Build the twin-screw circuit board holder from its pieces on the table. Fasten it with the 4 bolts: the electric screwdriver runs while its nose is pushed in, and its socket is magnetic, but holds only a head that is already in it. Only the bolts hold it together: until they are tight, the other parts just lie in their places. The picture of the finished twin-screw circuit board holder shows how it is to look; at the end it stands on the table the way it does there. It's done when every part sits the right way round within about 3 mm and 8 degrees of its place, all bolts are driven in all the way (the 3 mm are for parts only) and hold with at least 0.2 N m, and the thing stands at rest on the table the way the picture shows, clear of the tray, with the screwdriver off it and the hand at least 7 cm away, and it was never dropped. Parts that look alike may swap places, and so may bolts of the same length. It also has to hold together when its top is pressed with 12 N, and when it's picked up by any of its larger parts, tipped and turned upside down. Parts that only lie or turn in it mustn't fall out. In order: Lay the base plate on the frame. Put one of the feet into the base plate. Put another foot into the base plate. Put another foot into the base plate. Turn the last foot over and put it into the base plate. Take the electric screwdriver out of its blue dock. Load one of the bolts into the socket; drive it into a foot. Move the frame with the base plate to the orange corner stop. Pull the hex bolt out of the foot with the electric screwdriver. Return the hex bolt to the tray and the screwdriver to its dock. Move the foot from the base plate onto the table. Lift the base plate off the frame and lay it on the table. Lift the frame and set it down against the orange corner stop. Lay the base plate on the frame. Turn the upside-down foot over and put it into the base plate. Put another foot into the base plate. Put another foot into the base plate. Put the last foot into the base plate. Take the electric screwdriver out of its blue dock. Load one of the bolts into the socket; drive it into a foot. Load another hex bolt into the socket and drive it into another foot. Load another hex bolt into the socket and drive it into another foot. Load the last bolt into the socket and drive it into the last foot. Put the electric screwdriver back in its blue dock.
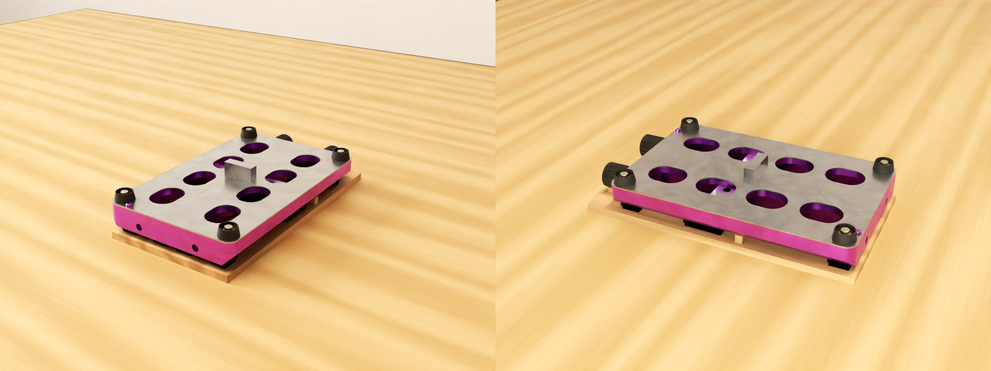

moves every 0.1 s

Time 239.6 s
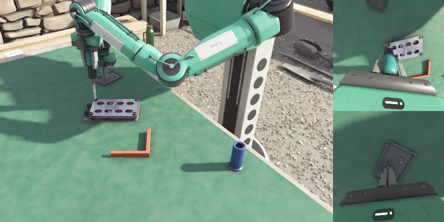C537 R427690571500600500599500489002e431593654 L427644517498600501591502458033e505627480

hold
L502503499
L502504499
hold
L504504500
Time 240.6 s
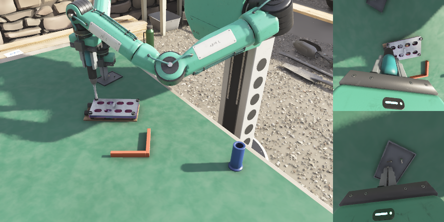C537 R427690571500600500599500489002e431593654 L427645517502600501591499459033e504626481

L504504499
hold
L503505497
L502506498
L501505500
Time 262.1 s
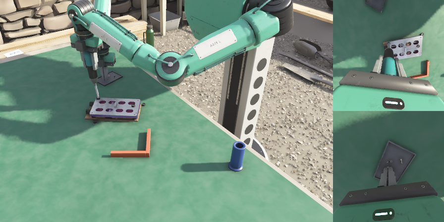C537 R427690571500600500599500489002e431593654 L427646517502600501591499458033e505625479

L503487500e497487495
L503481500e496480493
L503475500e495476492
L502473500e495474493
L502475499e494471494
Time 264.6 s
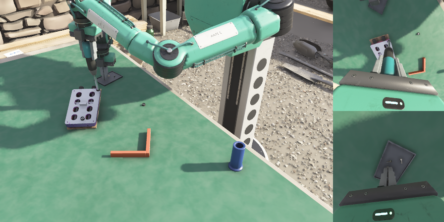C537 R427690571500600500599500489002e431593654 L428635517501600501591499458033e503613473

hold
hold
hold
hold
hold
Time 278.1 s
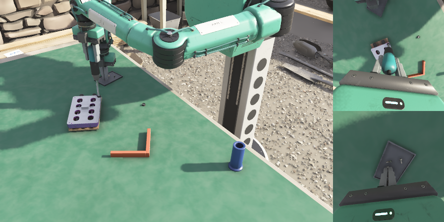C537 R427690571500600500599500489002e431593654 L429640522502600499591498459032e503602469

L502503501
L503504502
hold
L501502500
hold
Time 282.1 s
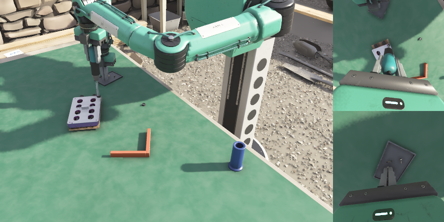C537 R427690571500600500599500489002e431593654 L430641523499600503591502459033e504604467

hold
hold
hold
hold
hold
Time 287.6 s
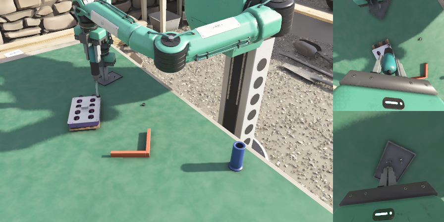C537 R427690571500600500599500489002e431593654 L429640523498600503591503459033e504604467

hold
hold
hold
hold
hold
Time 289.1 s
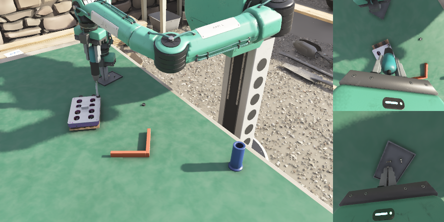C537 R427690571500600500599500489002e431593654 L429640523498600503591503459033e504604467

hold
hold
hold
hold
hold
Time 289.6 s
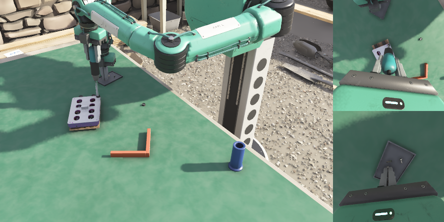C537 R427690571500600500599500489002e431593654 L429640523497600503591504459033e504604467

hold
L502501500
L502500500
hold
hold
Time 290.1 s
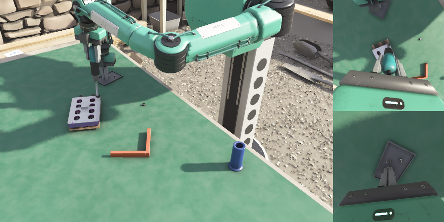C537 R427690571500600500599500489002e431593654 L429640523497600503591504459033e504604467

hold
hold
hold
hold
L503501499
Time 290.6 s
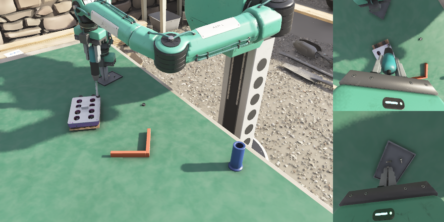C537 R427690571500600500599500489002e431593654 L429640523498600503591503459033e504604467

L504499499500500499500
L504499498
L504499498e500497500
L505498498500500499500
L505498498500500499500
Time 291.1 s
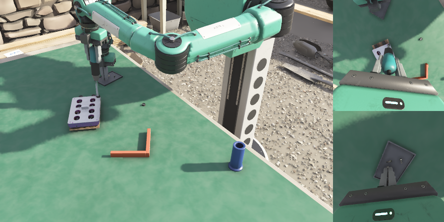C537 R427690571500600500599500489002e431594654 L430640522496600504591505459033e505604465

L505498498500500499500
hold
L504498499499500499500
hold
hold
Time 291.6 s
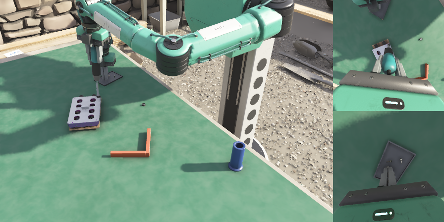C537 R427690571500600500599500489002e431594654 L431640522495600504591507459032e506605463

hold
hold
hold
hold
hold
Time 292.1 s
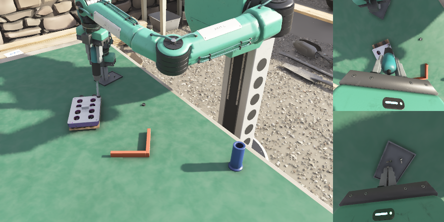C537 R427690571500600500599500489002e431594654 L431640522495600504591506459033e506605463

L502500499
L502499499
hold
hold
hold
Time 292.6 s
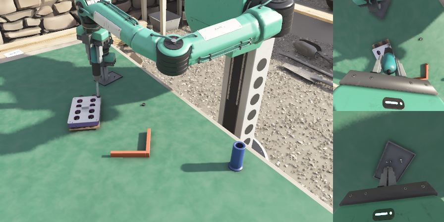C537 R427690571500600500599500489002e431594654 L431640522495600504591506459032e506605463

hold
hold
hold
hold
hold
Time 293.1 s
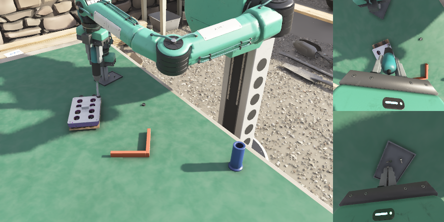C537 R427690571500600500599500489002e431594654 L431640522495600504591506459033e506605463

hold
hold
hold
hold
hold
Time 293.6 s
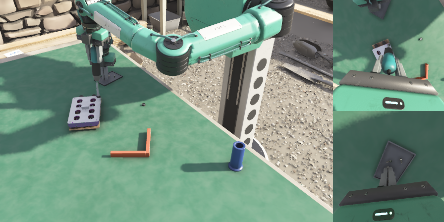C537 R427690571500600500599500489002e431594654 L431640522495600504591506459033e506605464

L502499499500500499500
hold
hold
L502499500
hold
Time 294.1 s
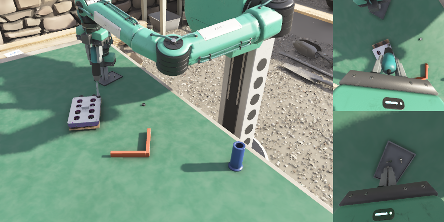C537 R427690571500600500599500489002e431594654 L431640522495600504591506459033e506605463

hold
hold
hold
hold
hold
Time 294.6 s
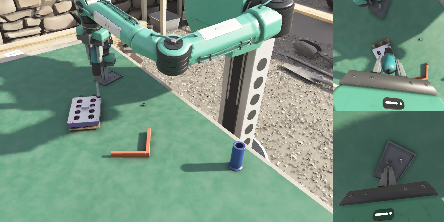C537 R427690571500600500599500489002e431594654 L431640522495600504591506459032e506605463

hold
hold
hold
hold
hold
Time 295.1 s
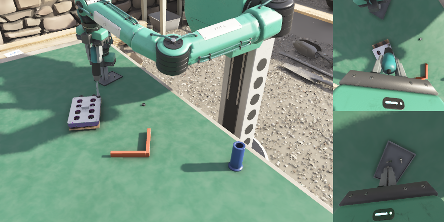C537 R427690571500600500599500489002e431594654 L431640522495600504591506459033e506605464

L502500499
hold
L502499500
hold
hold
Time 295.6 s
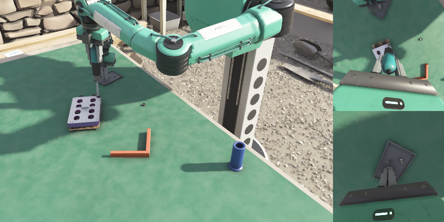C537 R427690571500600500599500489002e431594654 L431640522495600504591507459033e506605463

hold
hold
hold
hold
hold
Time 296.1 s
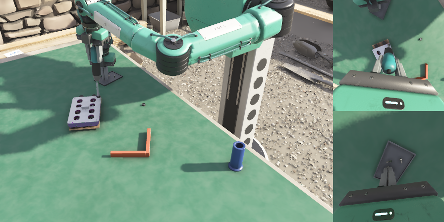C537 R427690571500600500599500489002e431594654 L431640522495600505591506459033e506605463

hold
L502501499
L502500499
hold
hold
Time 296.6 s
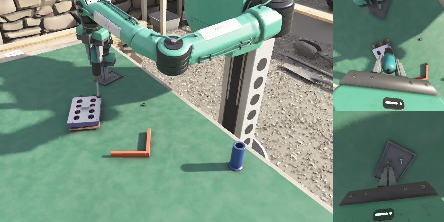C537 R427690571500600500599500489002e431594654 L431640522495600505591507459032e506605463

hold
hold
hold
hold
hold
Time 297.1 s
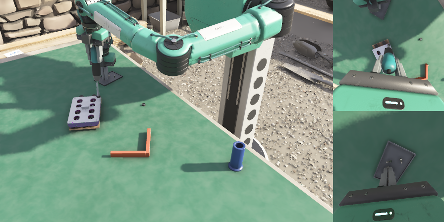C537 R427690571500600500599500489002e431594654 L431640522495600505591507459033e506605463

hold
hold
hold
hold
hold
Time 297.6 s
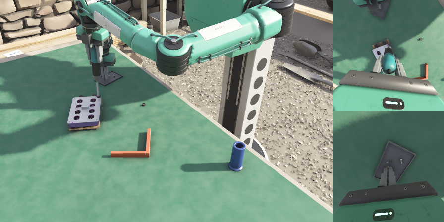C537 R427690571500600500599500489002e431594654 L431640522495600505591506459033e506605463

hold
hold
hold
hold
hold
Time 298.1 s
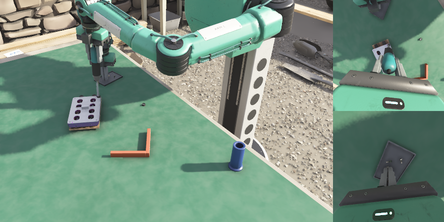C537 R427690571500600500599500489002e431594654 L431640522495600505591506459032e506605463

hold
hold
hold
hold
hold
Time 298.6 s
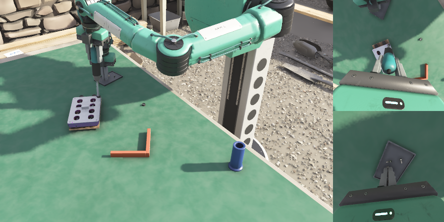C537 R427690571500600500599500489002e431594654 L431640522495600505591506459033e506605463

hold
hold
hold
hold
hold
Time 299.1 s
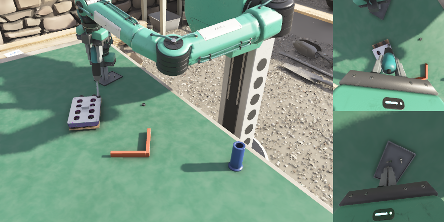C537 R427690571500600500599500489002e431594654 L431640522495600505591506459033e506605463

hold
hold
hold
hold
hold
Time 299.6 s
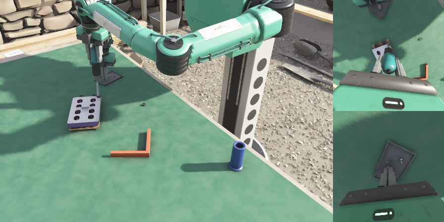C537 R427690571500600500599500489002e431594654 L431640522495600505591506459033e506605463

hold
hold
hold
hold
hold
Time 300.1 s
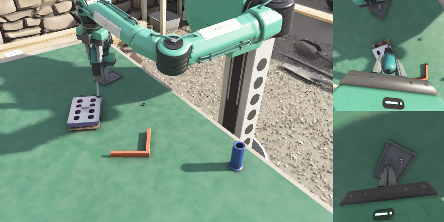C537 R427690571500600500599500489002e431594654 L431640522495600505591506459032e506605463

hold
hold
hold
hold
hold
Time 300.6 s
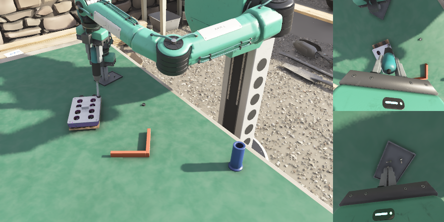C537 R427690571500600500599500489002e431594654 L431640522495600505591506459033e506605463

hold
hold
hold
hold
hold
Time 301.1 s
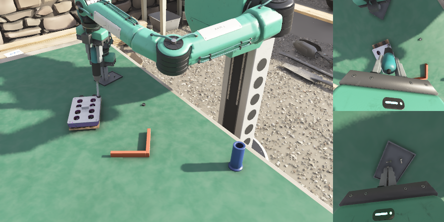C537 R427690571500600500599500489002e431594654 L431640522495600505591506459033e506605463

hold
hold
hold
hold
L502501499
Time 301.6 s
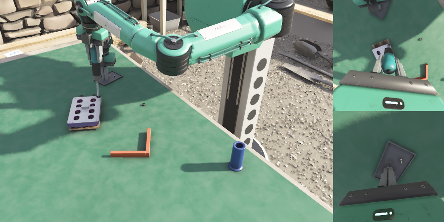C537 R427690571500600500599500489002e431594654 L431640522495600505591506459033e506605463

L502500500
hold
hold
L501500499
hold
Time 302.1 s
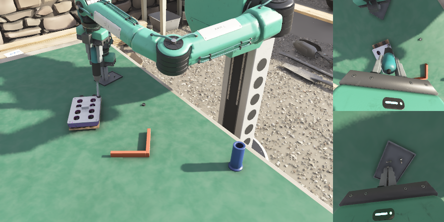C537 R427690571500600500599500489002e431594654 L431640522495600505591506459033e506605463

hold
hold
hold
hold
hold
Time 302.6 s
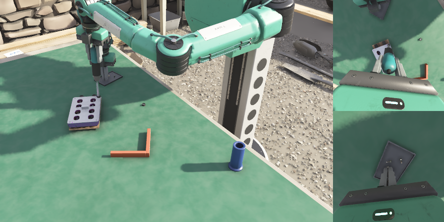C537 R427690571500600500599500489002e431594654 L431640522495600505591506459033e506605464

hold
hold
L502500499
hold
hold
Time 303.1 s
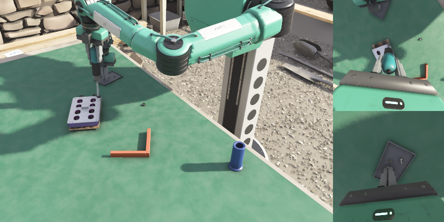C537 R427690571500600500599500489002e431594654 L431640522495600505591506459032e506605463

hold
hold
hold
hold
L502501499
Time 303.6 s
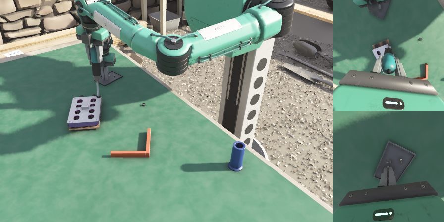C537 R427690571500600500599500489002e431594654 L431640522495600505591506459033e506605463

hold
L502500499
hold
hold
hold
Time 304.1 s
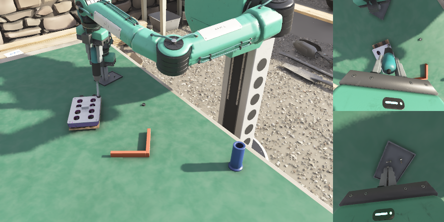C537 R427690571500600500599500489002e431594654 L431640522495600505591507459033e506605463

hold
hold
hold
hold
hold
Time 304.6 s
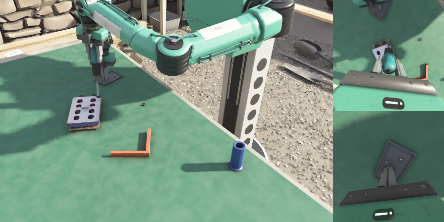C537 R427690571500600500599500489002e431594654 L431640522495600505591506459032e506605463

hold
hold
hold
hold
hold
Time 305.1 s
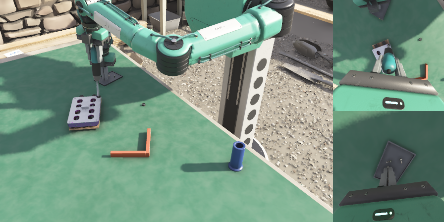C537 R427690571500600500599500489002e431594654 L431640522495600505591506459033e506605463

hold
hold
L501500499
L500500500499500499500
L499500500498500498500
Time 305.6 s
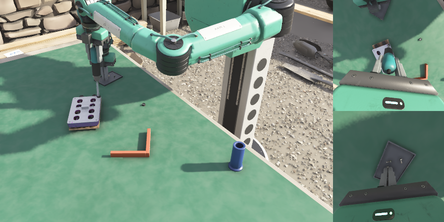C537 R427690571500600500599500489002e431594654 L431640522496600505591506459033e506605464

L499500501
hold
L500500500498500499500
L499500499498500498500
L500499500
